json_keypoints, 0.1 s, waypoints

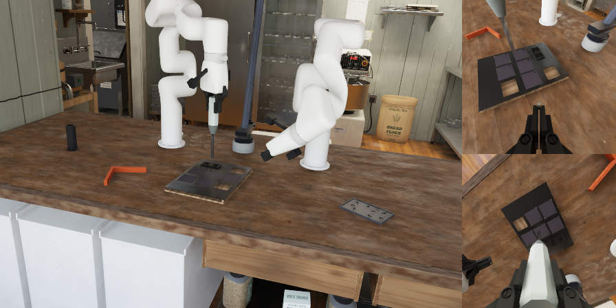R 386 -27 291, 0 1 -100, -55 -84 0, 34. L 411 181 145, -36 -65 -67, -88 48 1, 2. Camera 1652 373 604, -91 -24 -35, -27 96 5
{"right": {"points": [385.8, -28.0, 411.3, 400.4, -4.9, 291.4, 371.0, -49.8, 291.2]}, "left": {"points": [453.8, 259.3, 225.5, 401.2, 186.2, 145.5, 420.2, 175.9, 145.3]}}

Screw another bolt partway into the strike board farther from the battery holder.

{"right": {"points": [385.6, -27.9, 412.5, 391.1, -18.9, 292.5, 380.3, -35.7, 292.4]}, "left": {"points": [449.8, 221.7, 199.5, 400.1, 135.1, 132.2, 418.4, 127.0, 132.2]}}
